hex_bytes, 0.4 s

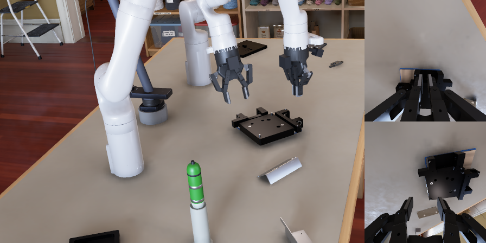R 85 714 1590, 13 95 -28, 96 -6 26, 50. L 279 731 1628, 0 100 0, 45 0 -89, 10. Camera 851, -5 44 90, 99 12 0

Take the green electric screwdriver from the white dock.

39C6C67CA83888FAE3695ADB44D8187F880272FE04
